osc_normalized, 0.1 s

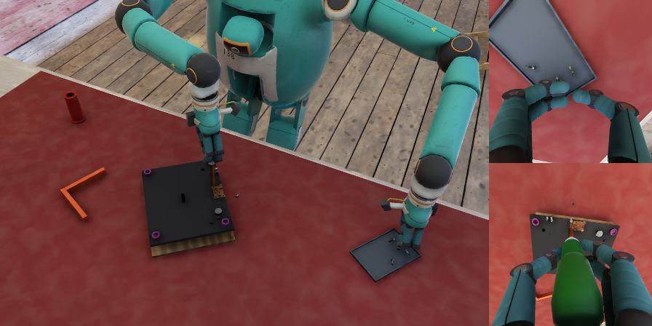R 490 75 182, 3 0 -100, 63 77 2, 17, tips 0 -17 145, 12 21 146, -12 12 146. L 398 573 27, 0 0 -100, -96 -29 0, 4, tips 0 11 129, 12 -10 130, -12 -10 130. Base. Camera 1147 494 918, -64 -31 -70, -44 90 1

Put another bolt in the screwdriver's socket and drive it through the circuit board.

[0.000, 0.000, -0.006, 0.000, 0.000, 0.000, 0.96, 0.000, 0.000, 0.000, 0.000, 0.000, 0.000, 0.000, 0.000, 0.000, 0.000, 0.000, 0.000, 0.000, 0.000, 0.000, 0.93, 0.000, 0.000, 0.000, 0.000, 0.000, 0.000, 0.000, 0.000, 0.000, 0.000, 0.000, 0.000]
